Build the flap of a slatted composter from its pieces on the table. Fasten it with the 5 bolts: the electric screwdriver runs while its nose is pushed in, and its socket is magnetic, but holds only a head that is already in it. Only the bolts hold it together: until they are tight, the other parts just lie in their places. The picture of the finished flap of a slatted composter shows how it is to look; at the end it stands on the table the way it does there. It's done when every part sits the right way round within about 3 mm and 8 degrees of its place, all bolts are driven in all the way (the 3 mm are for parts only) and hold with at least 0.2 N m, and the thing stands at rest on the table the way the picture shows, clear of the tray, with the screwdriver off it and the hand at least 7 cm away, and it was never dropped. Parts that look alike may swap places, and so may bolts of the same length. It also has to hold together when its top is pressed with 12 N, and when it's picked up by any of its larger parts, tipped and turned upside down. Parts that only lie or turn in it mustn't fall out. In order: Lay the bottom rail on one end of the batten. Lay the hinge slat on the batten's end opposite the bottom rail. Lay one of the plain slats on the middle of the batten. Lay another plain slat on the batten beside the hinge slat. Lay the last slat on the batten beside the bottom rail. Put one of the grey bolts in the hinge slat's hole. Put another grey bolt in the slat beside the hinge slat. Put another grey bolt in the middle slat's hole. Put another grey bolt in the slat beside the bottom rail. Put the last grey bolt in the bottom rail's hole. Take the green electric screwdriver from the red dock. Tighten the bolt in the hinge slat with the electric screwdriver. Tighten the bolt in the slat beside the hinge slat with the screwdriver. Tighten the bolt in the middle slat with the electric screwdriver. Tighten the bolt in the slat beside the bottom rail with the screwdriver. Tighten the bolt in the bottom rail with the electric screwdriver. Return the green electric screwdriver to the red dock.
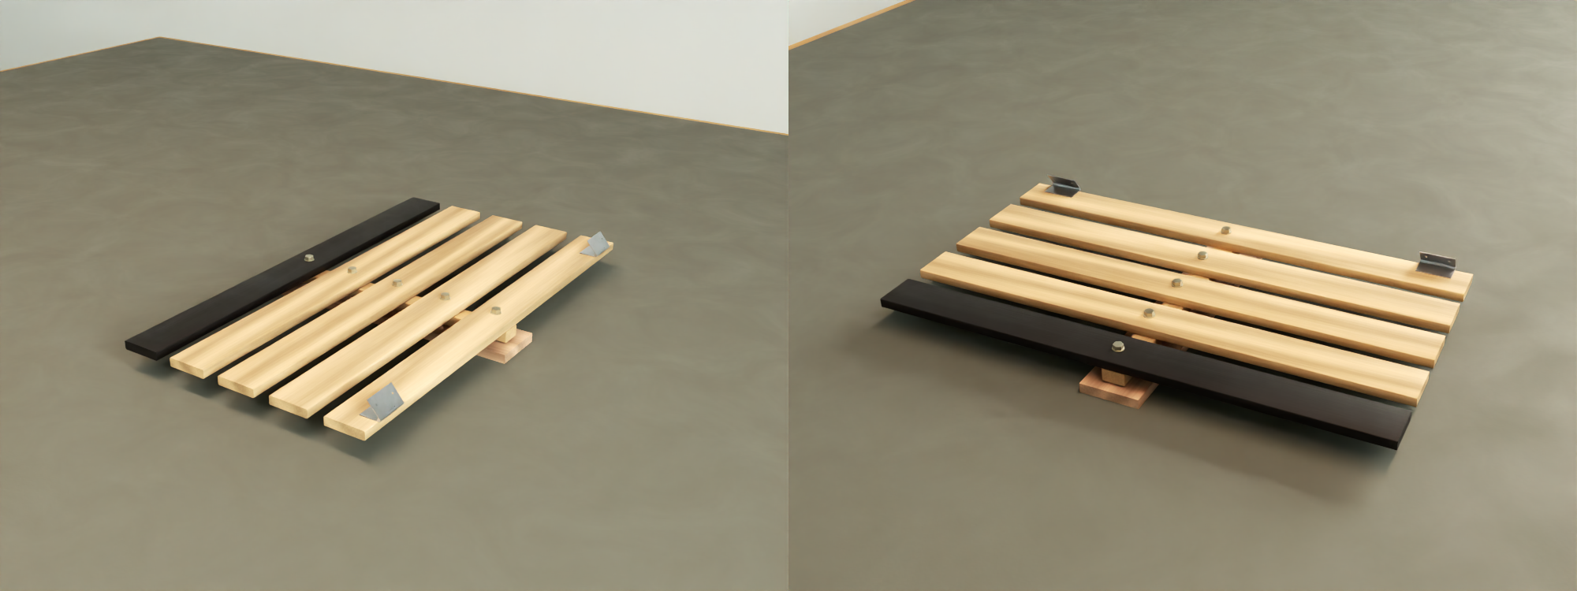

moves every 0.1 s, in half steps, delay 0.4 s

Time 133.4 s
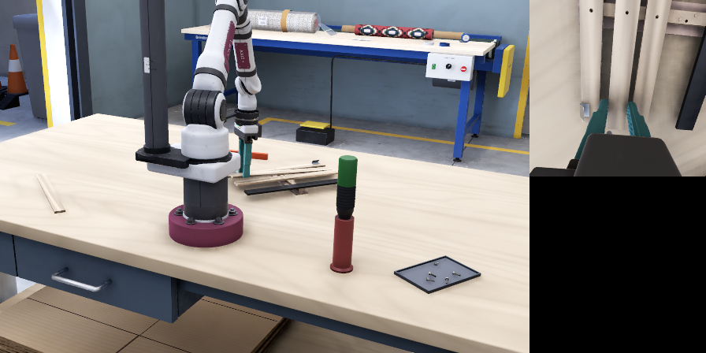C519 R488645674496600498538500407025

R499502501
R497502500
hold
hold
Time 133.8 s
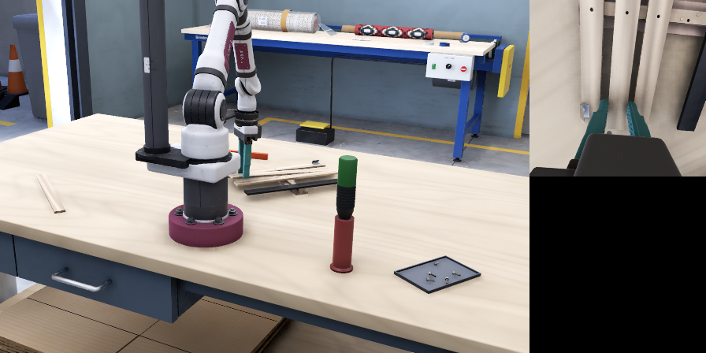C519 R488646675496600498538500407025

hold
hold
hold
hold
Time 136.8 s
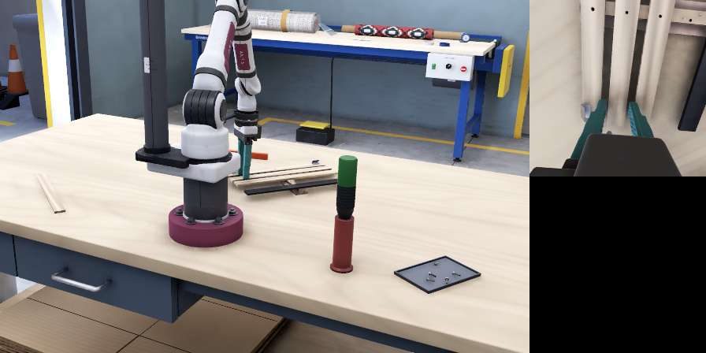C519 R487646675496600498538500407030

hold
hold
hold
hold
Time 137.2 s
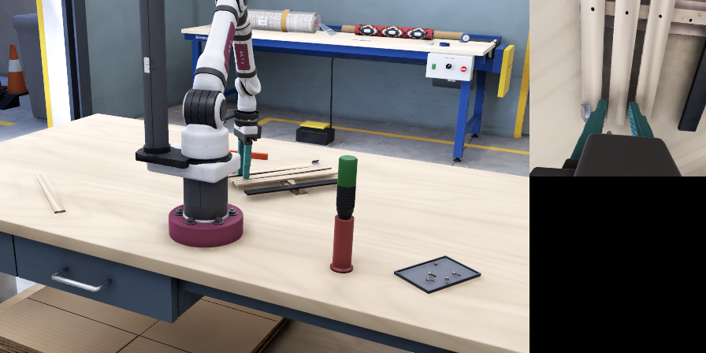C519 R487646675496600498538500407030

hold
hold
hold
hold
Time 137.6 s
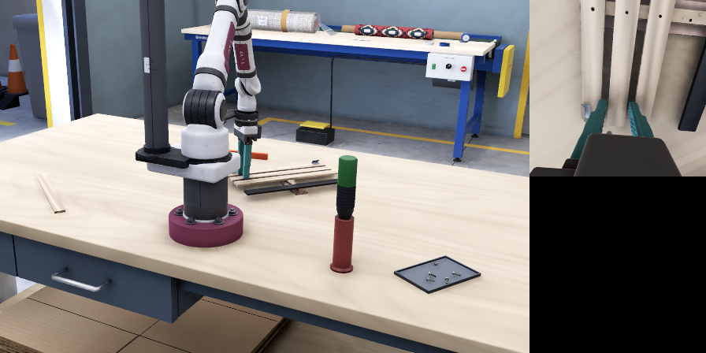C519 R487646675496600498538500407030

hold
hold
hold
hold
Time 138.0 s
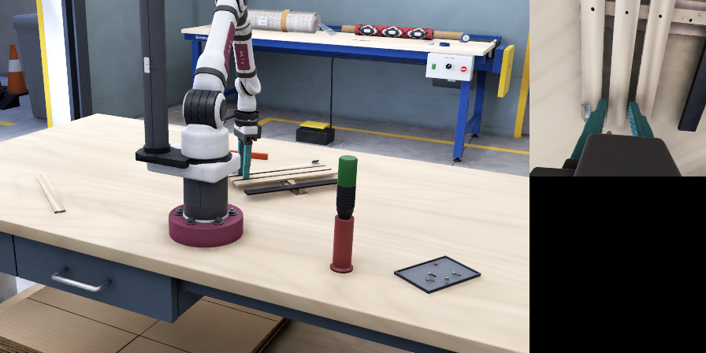C519 R487646675496600498538500407030

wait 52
R499492501
R499482501
R490468501501496499500
R476454501500490500500
R452448502500482500500
R425456503500472500500
R407466502500464500500
R400472500501460501500
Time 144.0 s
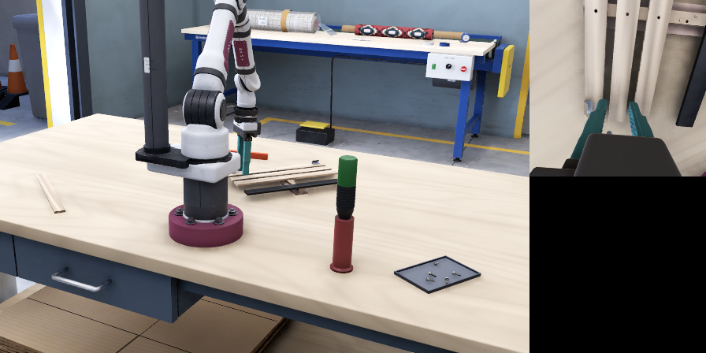C519 R485640675496600498541500409030

R401478496500460503500
R401484490499462501506
R398488485499462501500
R396492479500460503500
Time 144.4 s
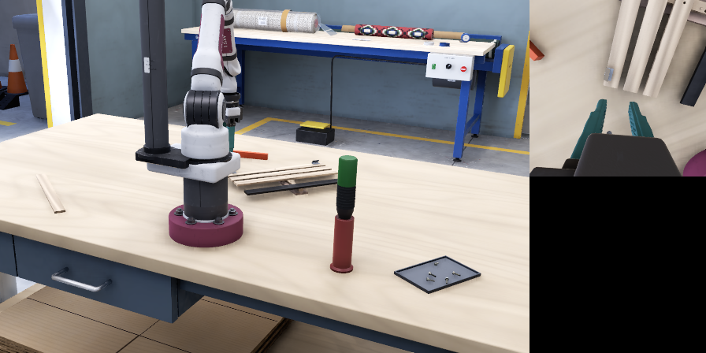C519 R470633676498600498558500418030

R396494473500460503500
R394494469500462503500
R396496465500462503500
R399498462500460503500
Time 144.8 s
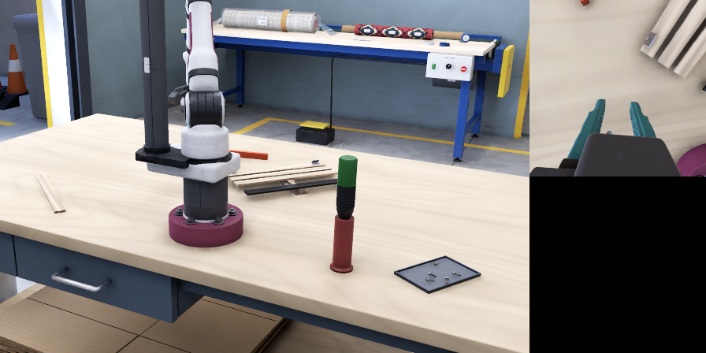C519 R449629673499600498578499438036

R403504458500460503500
R406510455500462503500
R406512450500462503500
R406512447500460503500
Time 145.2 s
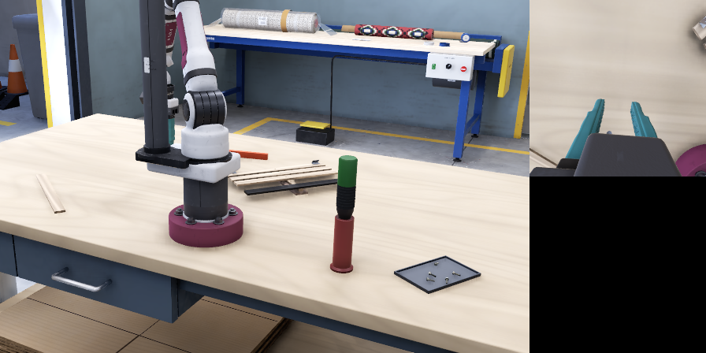C519 R426628666500600498594499465036

R407512440500460503500
R409516433499462501500
R412520427499462501500
R416522423499462504500
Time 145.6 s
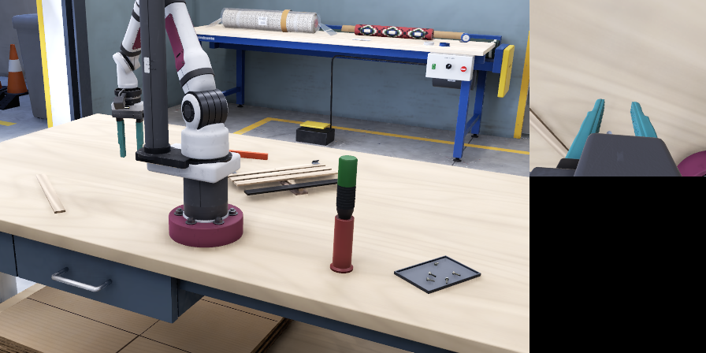C519 R409630657501600499599499488036

R420526421499464504500
R424534423500466503500
R434544430499470501500
R450548440497476503500
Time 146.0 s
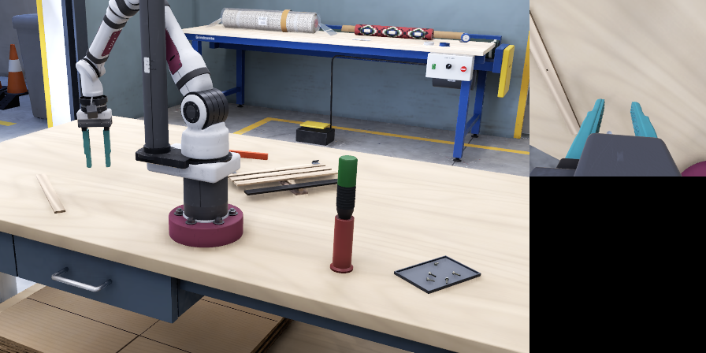C519 R390633644502600500599498516036

R468546459497484503500
R483538477500490503500
R494526491
hold
